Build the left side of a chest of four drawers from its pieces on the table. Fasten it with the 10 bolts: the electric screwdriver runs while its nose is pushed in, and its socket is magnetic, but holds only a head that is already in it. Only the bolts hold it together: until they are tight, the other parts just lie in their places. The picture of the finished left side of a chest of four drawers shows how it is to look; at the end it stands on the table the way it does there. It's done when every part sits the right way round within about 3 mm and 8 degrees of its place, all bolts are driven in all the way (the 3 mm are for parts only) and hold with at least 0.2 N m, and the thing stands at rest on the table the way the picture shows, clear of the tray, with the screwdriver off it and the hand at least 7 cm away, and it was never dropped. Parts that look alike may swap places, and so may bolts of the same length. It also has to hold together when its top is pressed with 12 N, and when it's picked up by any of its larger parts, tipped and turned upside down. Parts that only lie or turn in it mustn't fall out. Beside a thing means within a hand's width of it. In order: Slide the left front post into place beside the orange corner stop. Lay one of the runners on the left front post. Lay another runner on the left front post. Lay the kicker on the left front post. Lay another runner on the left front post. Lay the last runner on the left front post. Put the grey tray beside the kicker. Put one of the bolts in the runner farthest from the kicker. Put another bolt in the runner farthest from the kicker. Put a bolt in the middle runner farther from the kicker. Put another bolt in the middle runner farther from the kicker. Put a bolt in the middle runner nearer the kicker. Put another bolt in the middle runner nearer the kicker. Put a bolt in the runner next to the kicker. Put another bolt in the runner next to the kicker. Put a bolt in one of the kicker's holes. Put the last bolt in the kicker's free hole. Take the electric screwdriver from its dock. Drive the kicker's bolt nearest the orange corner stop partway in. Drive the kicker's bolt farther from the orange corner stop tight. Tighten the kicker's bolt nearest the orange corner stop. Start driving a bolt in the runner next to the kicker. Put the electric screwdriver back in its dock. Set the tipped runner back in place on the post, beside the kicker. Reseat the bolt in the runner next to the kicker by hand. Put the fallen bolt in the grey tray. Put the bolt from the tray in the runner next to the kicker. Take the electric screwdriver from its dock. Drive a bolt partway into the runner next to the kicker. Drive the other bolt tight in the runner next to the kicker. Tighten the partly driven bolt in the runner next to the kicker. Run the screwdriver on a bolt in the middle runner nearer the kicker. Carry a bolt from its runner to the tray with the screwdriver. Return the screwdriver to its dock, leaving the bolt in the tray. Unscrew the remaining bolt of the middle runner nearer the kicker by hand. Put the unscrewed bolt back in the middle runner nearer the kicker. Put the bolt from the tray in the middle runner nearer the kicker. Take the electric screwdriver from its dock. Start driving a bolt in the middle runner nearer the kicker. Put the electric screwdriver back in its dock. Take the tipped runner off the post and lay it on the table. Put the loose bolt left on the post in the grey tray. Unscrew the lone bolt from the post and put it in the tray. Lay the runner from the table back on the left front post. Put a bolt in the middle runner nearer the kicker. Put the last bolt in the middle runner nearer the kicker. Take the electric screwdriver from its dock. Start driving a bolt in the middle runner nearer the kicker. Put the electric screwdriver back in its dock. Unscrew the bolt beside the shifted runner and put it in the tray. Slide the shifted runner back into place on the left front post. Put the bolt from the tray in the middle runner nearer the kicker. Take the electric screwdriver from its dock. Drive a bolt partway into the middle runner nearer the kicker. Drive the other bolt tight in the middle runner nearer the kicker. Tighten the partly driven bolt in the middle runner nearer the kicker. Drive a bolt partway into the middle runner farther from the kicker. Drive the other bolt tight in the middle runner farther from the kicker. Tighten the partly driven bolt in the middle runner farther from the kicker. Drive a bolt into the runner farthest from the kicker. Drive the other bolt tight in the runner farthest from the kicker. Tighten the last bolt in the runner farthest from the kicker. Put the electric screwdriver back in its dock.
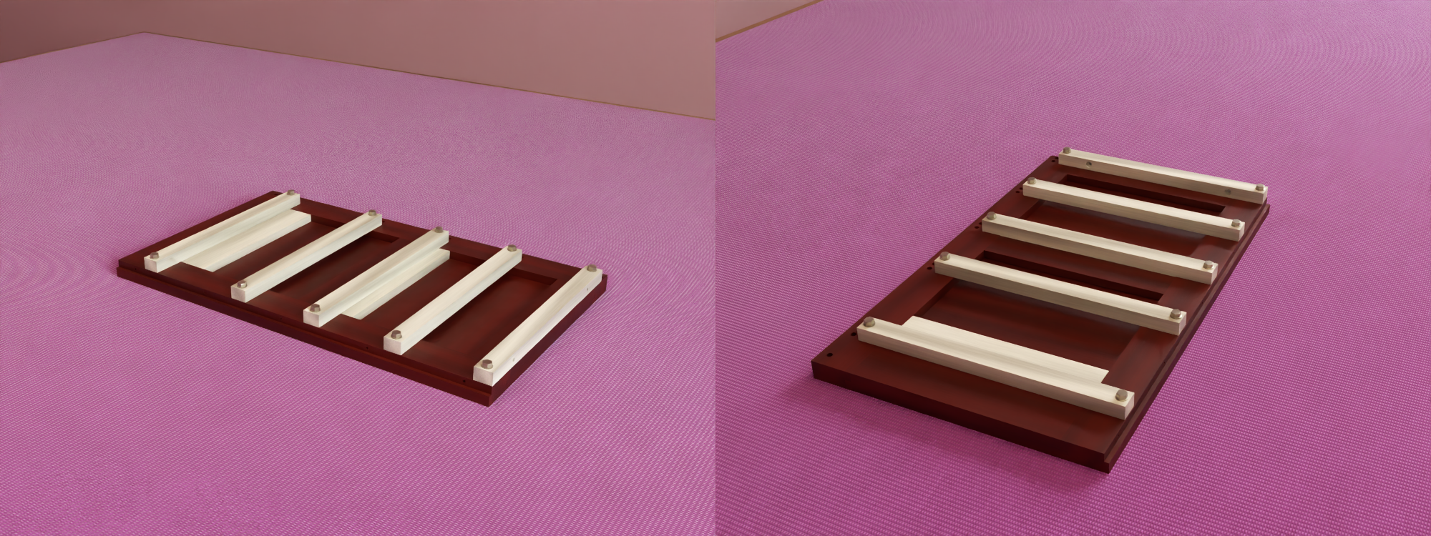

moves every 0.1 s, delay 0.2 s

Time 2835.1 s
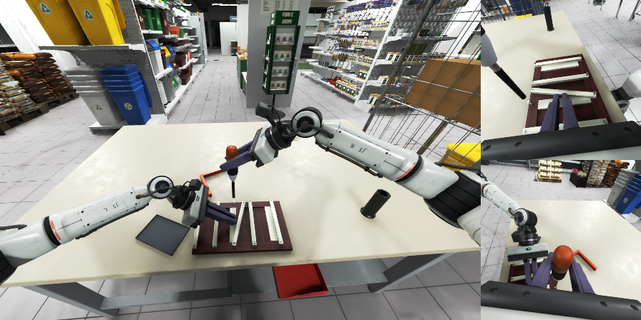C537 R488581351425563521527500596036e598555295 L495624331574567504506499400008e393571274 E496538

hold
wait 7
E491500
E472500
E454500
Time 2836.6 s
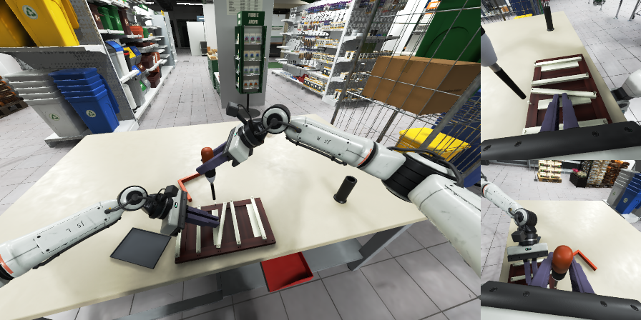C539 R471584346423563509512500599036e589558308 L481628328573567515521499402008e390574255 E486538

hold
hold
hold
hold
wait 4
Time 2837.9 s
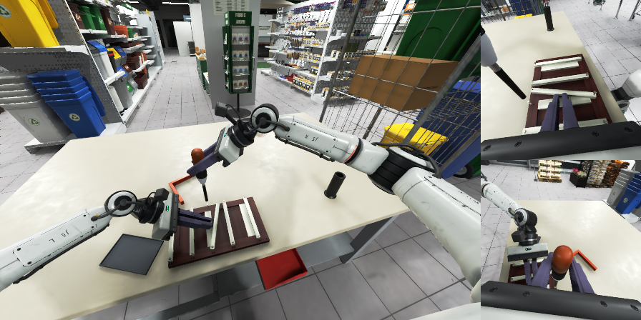C538 R463579344422563506508500600036e582553311 L474623326572567518525499403008e386569251 E484538

R530493505500501500500 L496474498
R542489506500502500500 L490463497
R549488507500502500500 L486459496
R551489508500502500500 L485459496
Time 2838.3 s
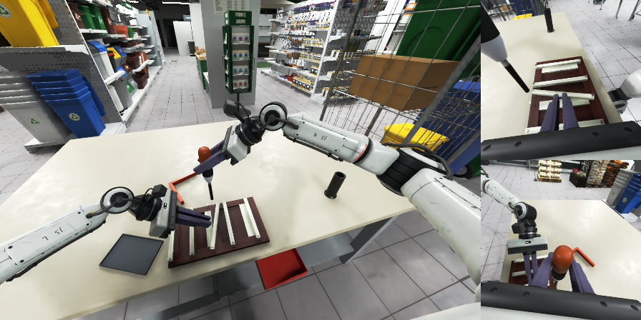C538 R470578345422563507509500600036e588553309 L473618326571568518525498403008e384566250 E484538

R551490508499502500500 L488466497
R552489508499502500500 L492477498
R552488508500503499500 L496488498
R551488508500503499500 L498496499
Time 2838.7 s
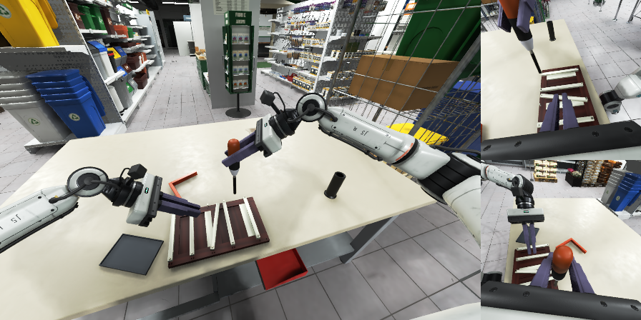C538 R492573349422562509512500599036e603551301 L467601324571568518526499403008e379559248 E484538

R551488508500502500500
R552489508500502500500
R552490508500502500500
R551489509500503500500
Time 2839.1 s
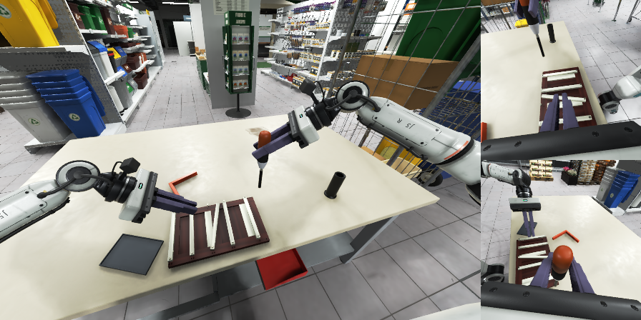C538 R515568352423563512516500599036e615547291 L466598324571568517525498403008e378558247 E484538

R552489509 L500500500
R552489508500502499500
R552489507500503500500
R551489507500503500500
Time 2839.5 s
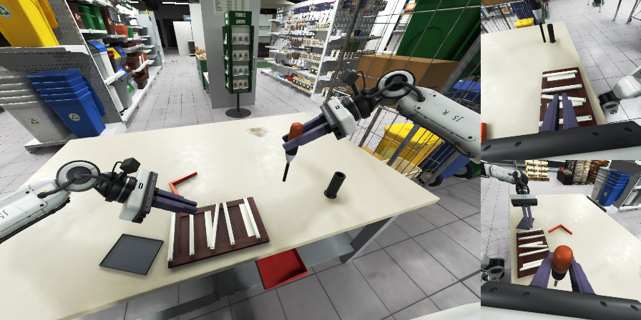C538 R537564355423562515520500598036e623544282 L466598324571568517525498403008e378558247 E484538

R551489508500503499500
R551489508
R551489508500502500500
R551489508500503500500
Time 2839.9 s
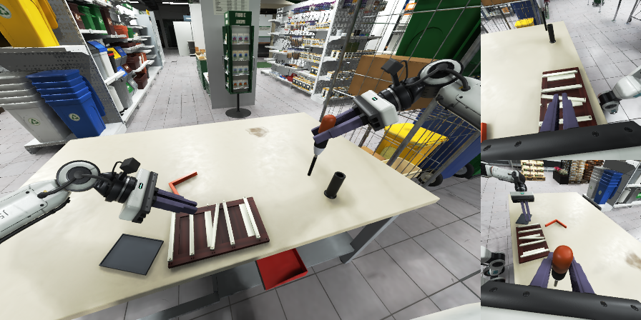C538 R560559358424563518524500597036e626541277 L466598324571568517525498403008e378558247 E484538

R546492507
R538498506500502499500e497496505
R525505505
R512511502
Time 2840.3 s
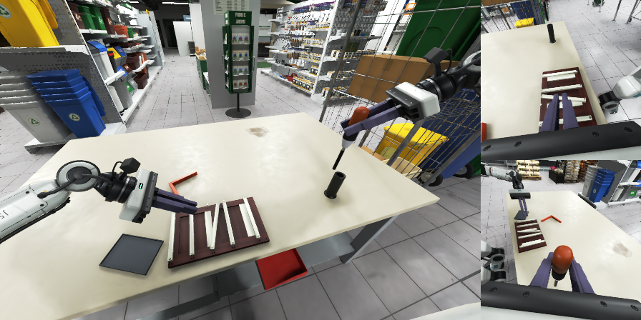C538 R582555361425562521527500596036e626540277 L466598324571568517525498403008e378558247 E484538

R502511500
hold
hold
hold
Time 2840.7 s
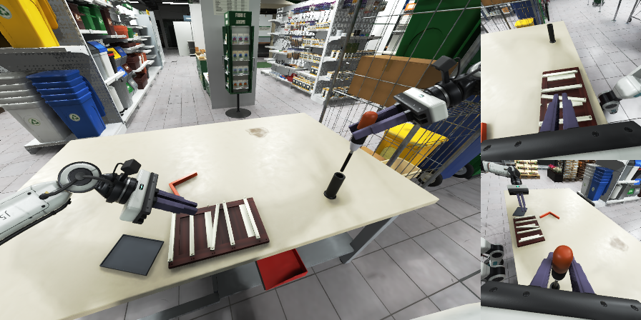C538 R586561364425563520526500596036e625542280 L464601324571568518527498404008e378560246 E484538

hold
R500499500
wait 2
R500503500
R500509500
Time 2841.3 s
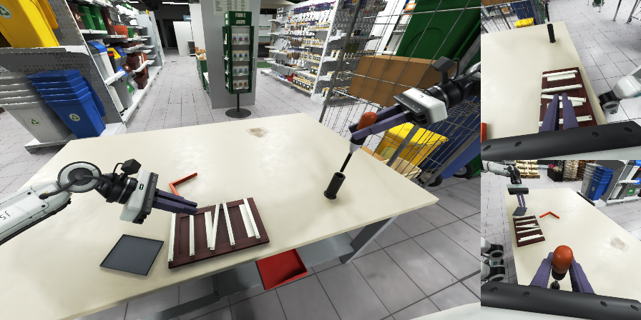C538 R586561364425563520526500596036e625542280 L464601324571568518527498404008e378560246 E484538

R501518500
R501525500
R500530500
R500533500
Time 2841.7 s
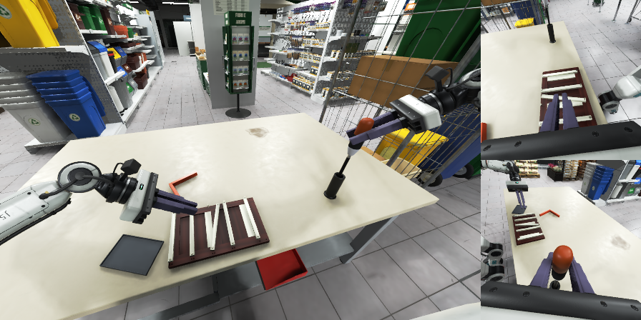C538 R587567364425563520526500596036e625543279 L464601324571568518527498404008e378560246 E484538

R500534500
R501533499
R501528499
R500521500500501500500
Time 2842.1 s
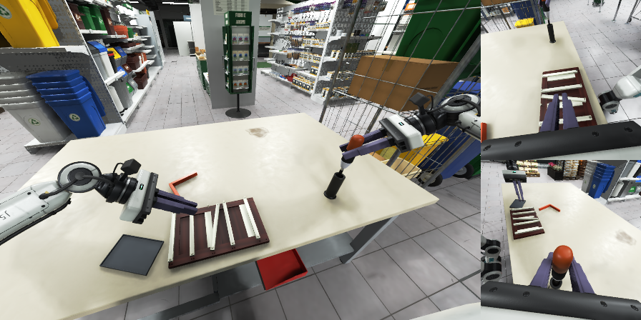C538 R586582364425563520526500596036e626545276 L464601324571568518527498404008e378560246 E484538

R500514500
R500509499
R501507499
R500506499
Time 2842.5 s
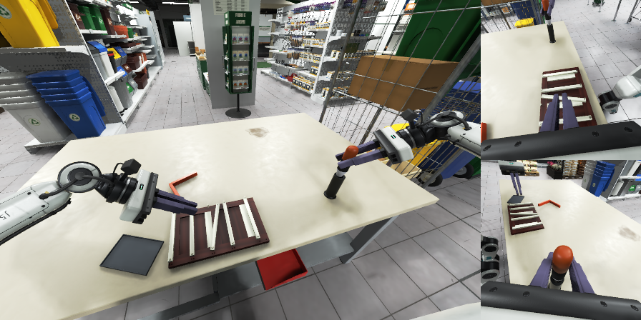C538 R587591364425563521527500596036e627546275 L464601324571568518527498404008e378560246 E484538

R499504500
hold
R498501500
hold
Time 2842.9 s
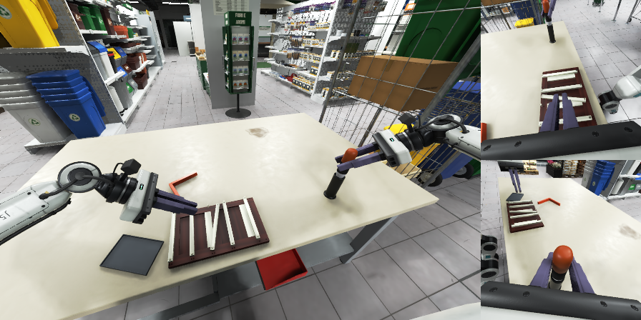C538 R587593364426563521527500596036e627546275 L464601324571568518527498404008e378560246 E484538

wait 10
R498500500
R498500500500499501535
hold
hold
hold
hold
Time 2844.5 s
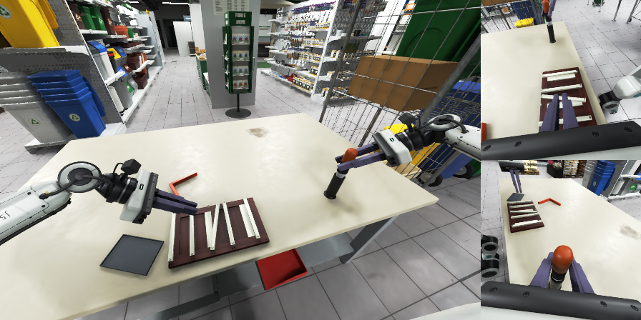C538 R587593364425563521527500596036e627547276 L464601324571568518527498404008e378560246 E484538

hold
hold
hold
R504497498
R510492497
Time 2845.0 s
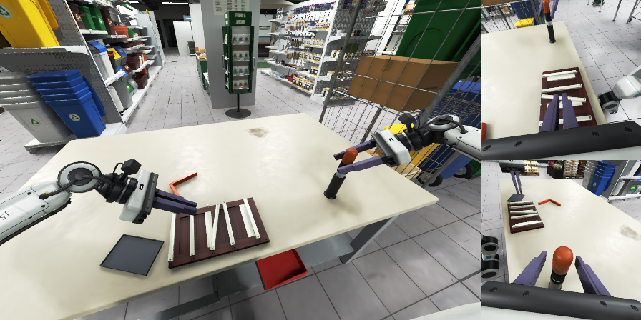C538 R587593364425563521527500596071e627547276 L464601324571568518527498404008e378560246 E484538

R516487496
R520483494
R522480494
R523480494
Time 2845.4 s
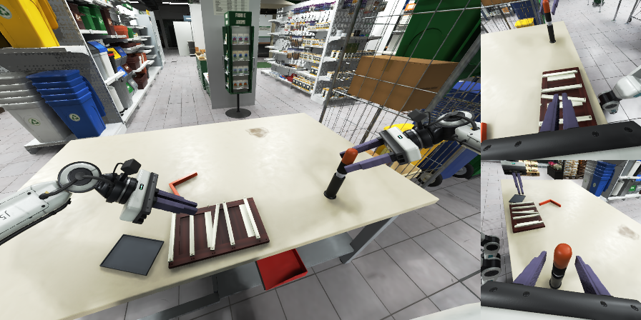C538 R592589362425563521527500596071e627546275 L464601324571568518527498404008e378560246 E484538

R520483494
R515487495
R509493497
R503497499
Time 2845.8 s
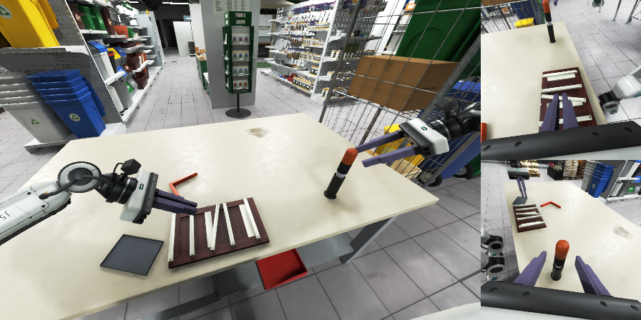C538 R601581360425563521527500596071e627544275 L464601324571568518527498404008e378560246 E484538

hold
hold
hold
hold
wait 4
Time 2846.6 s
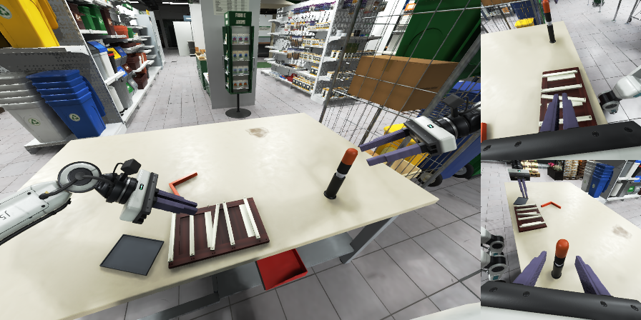C538 R602580359425563521527500596071e627544275 L464601324571568518527498404008e378560246 E484538

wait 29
R500499500500500500460 L500500500500500500506
R500491500500500500460 L500501501502502502500
R500481500500500500460 L500502503504505504500
R500468500 L501504504506509506500
R498460499500500500460 L501505505508511508500
R483469495500498500479 L501506506509512509500
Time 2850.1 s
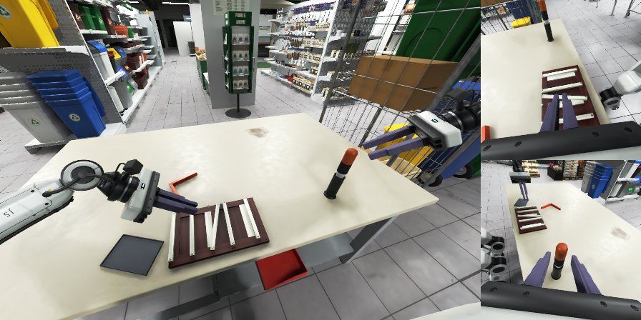C538 R602574359425563520527500596039e627543276 L464601325569570518522503402012e378560248 E484538

R465485490500495500500 L501506506509513510500
R454495488499492499500 L501506507509513510500
R451498488500492500500 L501506507509513510500
R450500488500492500500 L501506507509514509500
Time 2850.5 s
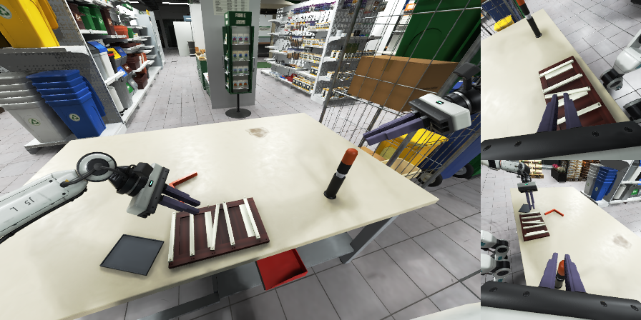C538 R592563356425563517522500598008e627541275 L465604327562577515501518402014e382558253 E484538

R450500486500492500500 L501506506508514509500
R450499486500492500500 L501506506508514509500
R451500487500492500500 L501506506508514509500
R454507488500492500500 L501506507507515510500
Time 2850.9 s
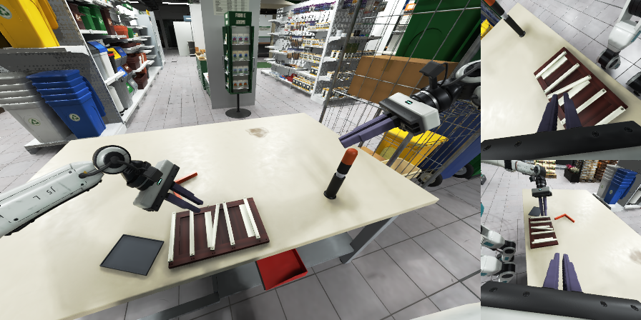C538 R571563351424565508510500599009e628542274 L466606330554583513477529407014e386557259 E484538

R458516489500493500500 L501506507506515510500
R463527490499494500500 L501505507506515509500
R466534491499495500500 L501505506506515508500
R468538492500495500500 L501505506506516508500
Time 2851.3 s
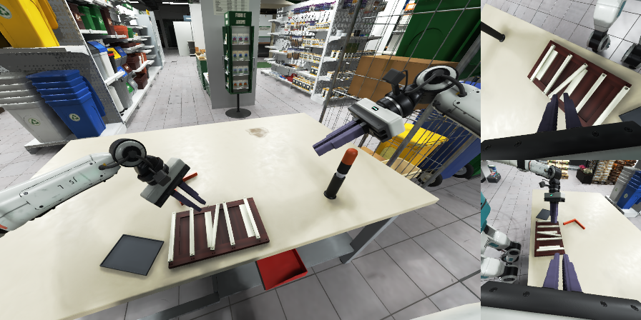C538 R551567346424565499499500600009e626544278 L467609332545589511453533418014e391555264 E484538

R469539492501495500500e495509506 L501505507506516509500
R469539491500495500500 L500505506505516509500
R470539491500495500500 L500506506504516508500
R469540492500495500500 L501506507504516508500
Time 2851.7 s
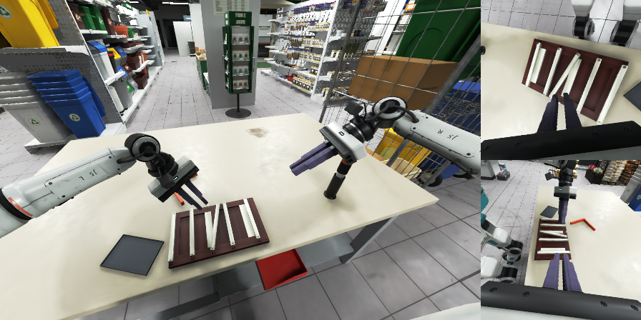C538 R537584342425566493491501600009e623549281 L467612335535593509431532436014e397553269 E484538

R469539492500495500500 L501505507504516508500
R468539491500495499500 L501505506503516508500
R468539491500496499500 L501505506502517508500
R469538492500496500500 L501505506502517508500
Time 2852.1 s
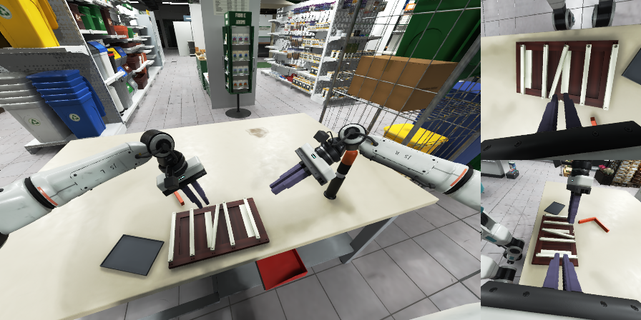C538 R523602338426566486483501599009e618557286 L468614337526596506414526457014e403551274 E484538

R471537492500496500500 L500505506502517508500
R477532493501496499500 L500505507501517508500
R485526496 L501505506501517507500
R492519498500499500500 L501504506501517507500
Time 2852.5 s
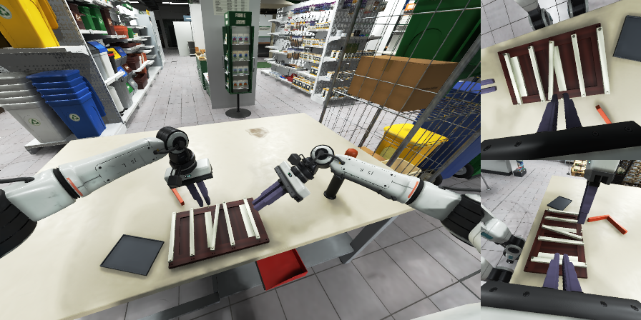C538 R510618335427566481476502597009e610567291 L468617339516599503403516482014e411549278 E484538

R497515499 L500504506500517508500
R500509500 L500505507500516507500
R500505500 L501505506500513506500
R500502500 L500507503501509504500
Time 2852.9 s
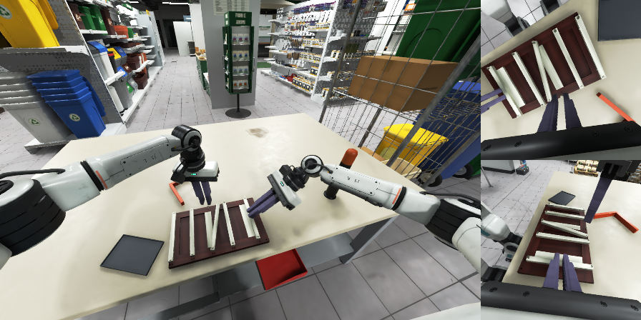C538 R507626334428566480475501597009e606571292 L468619342505600501400505508014e420548282 E484538

R500503500 L500510501
L500509501500501500500
L500505501
L501503500
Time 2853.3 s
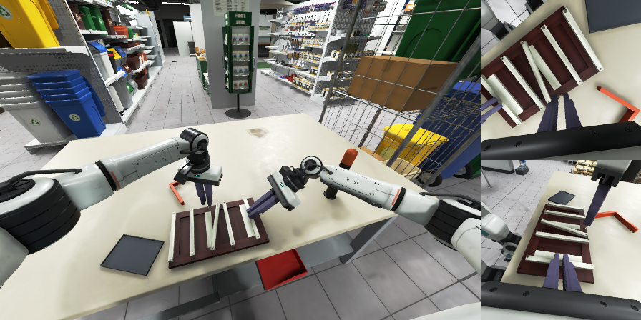C538 R507627334427566480475501597009e606572292 L468622343501600501402501519014e425548283 E484538

hold
L500501500
hold
hold
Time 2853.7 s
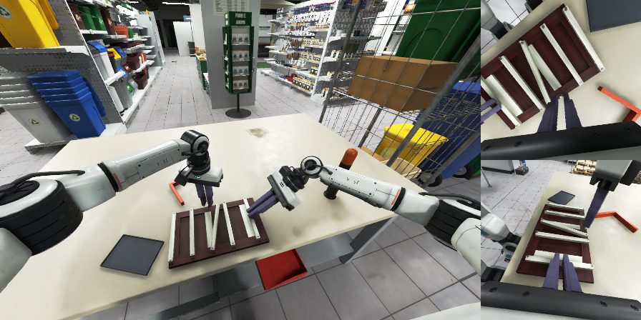C538 R507627334427566481475501597009e606572292 L468623343501600501402501519014e426549283 E484538

hold
hold
hold
hold
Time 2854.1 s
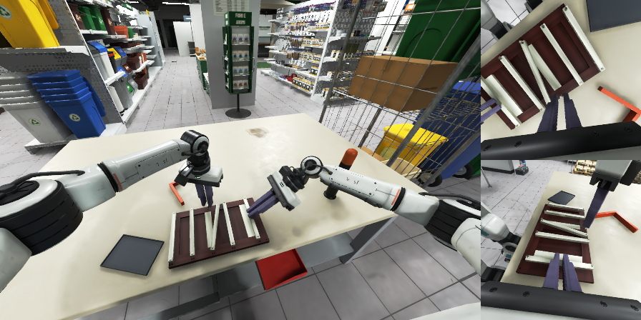C538 R507627334427566481475501597009e606572292 L468623343501600501402501519014e426549283 E484538

hold
hold
hold
hold
hold
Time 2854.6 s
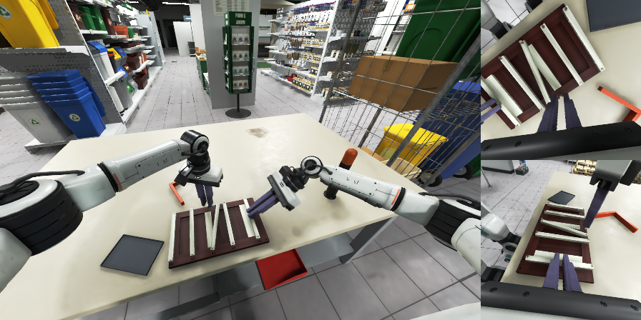C538 R507627334427566481475501597009e606572292 L468623343501600501402501519014e426549283 E484538

hold
hold
hold
hold
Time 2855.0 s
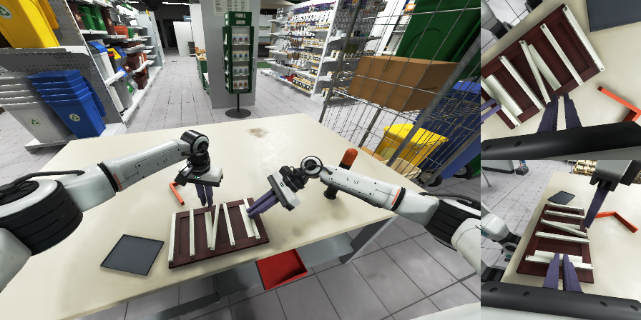C538 R507627334427566481475501597009e606572292 L468623343501600501402501519014e426549283 E484538

hold
hold
hold
hold
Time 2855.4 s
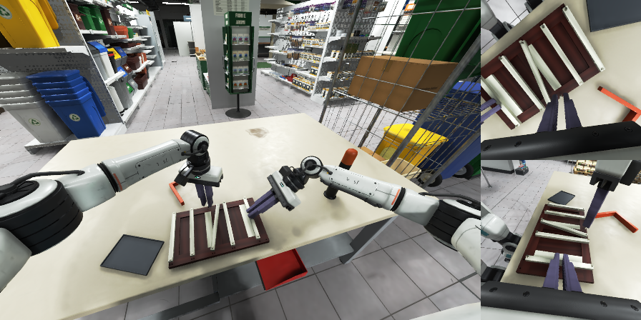C538 R507627334427566481475501597009e606572292 L468623343501600501402501519014e426549283 E484538

hold
hold
hold
hold
hold
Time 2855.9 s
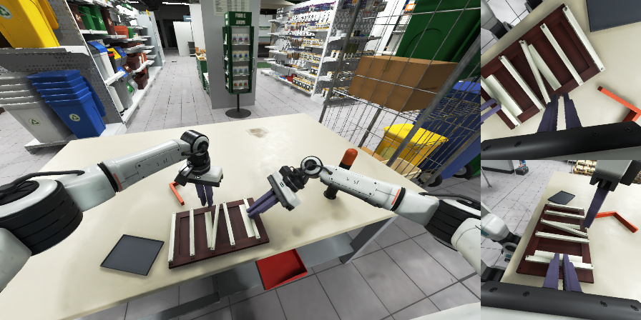C538 R507627334427566481475501597009e606572292 L468623343501600501402501519014e426549283 E484538

hold
hold
hold
hold
hold
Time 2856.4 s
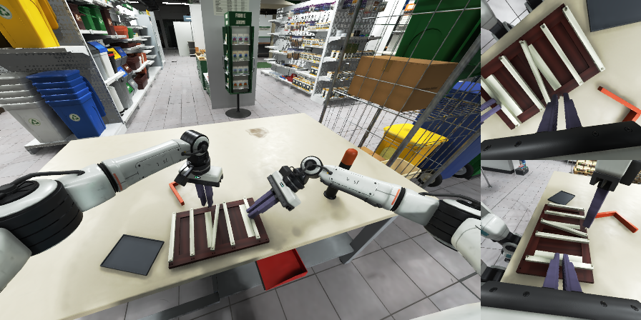C538 R507627334427566481475501597009e606572292 L468623343501600501402501519014e426549283 E484538

hold
hold
hold
hold
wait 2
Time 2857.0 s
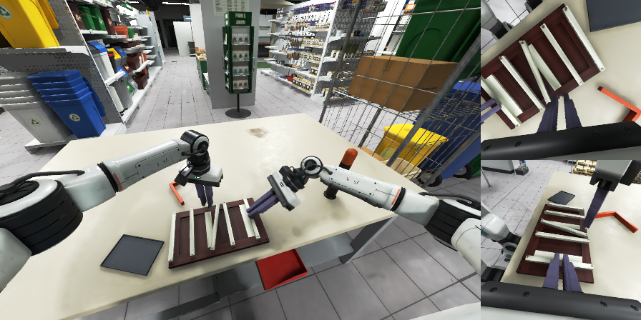C538 R507627334427566481475501597009e606572292 L468623343501600501402501519014e426549283 E484538

hold
hold
hold
hold
hold
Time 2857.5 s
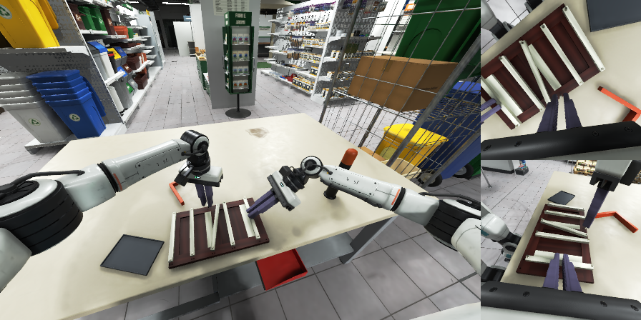C538 R507627334427566481475501597009e606572292 L468623343501600501402501519014e426549283 E484538

hold
hold
hold
hold
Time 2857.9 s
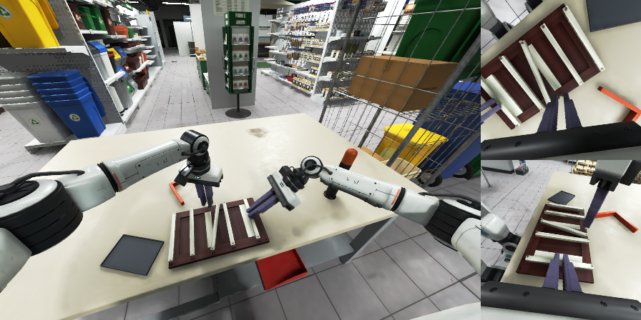C538 R507627334427566481475501597009e606572292 L468623343501600501402501519014e426549283 E484538

hold
hold
hold
hold
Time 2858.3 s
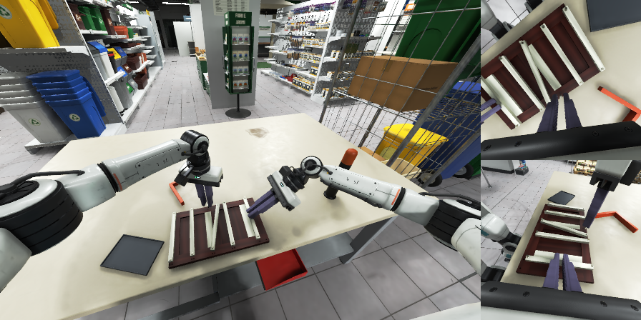C538 R507627334427566481475501597009e606572292 L468623343501600501402501519014e426549283 E484538

hold
hold
hold
hold
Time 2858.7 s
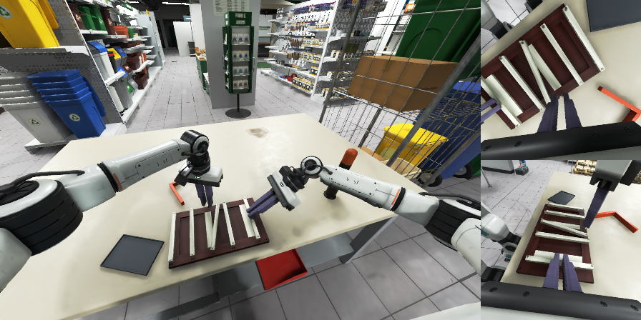C538 R507627334427566481475501597009e606572292 L468623343501600501402501519014e426549283 E484538

hold
hold
hold
hold
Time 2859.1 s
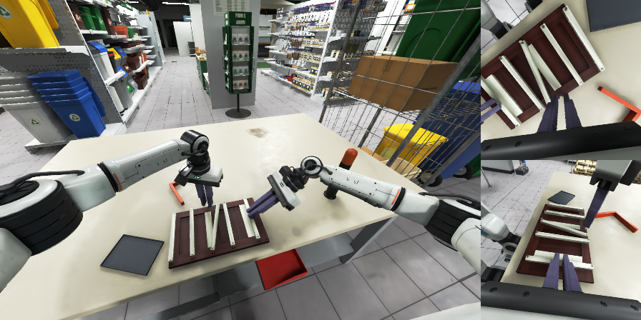C538 R507627334427566481475501597009e606572292 L468623343501600501402501519014e426549283 E484538

hold
hold
hold
hold
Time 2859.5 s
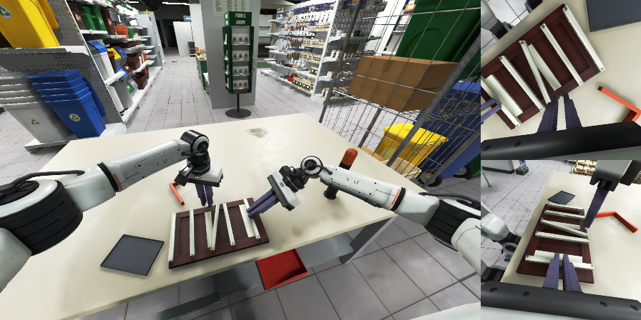C538 R507627334427566481475501597009e606572292 L468623343501600501402501519014e426549283 E484538

hold
hold
hold
hold
hold
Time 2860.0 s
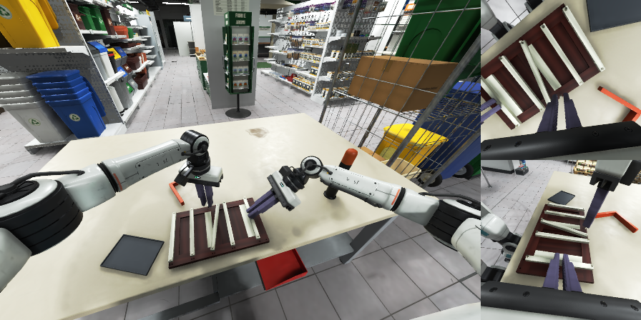C538 R507627334427566481475501597009e606572292 L468623343501600501402501519014e426549283 E484538

hold
hold
hold
hold
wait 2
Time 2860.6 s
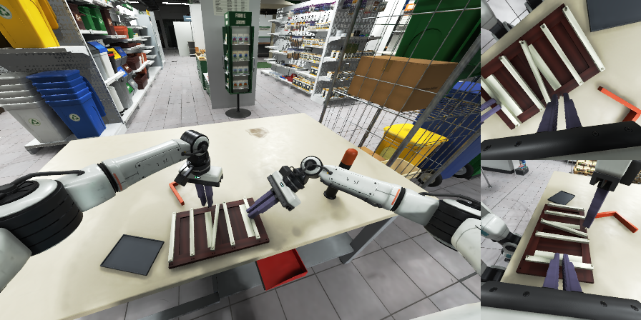C538 R507627334427566481475501597009e606572292 L468623343501600501402501519014e426549283 E484538

hold
hold
hold
hold
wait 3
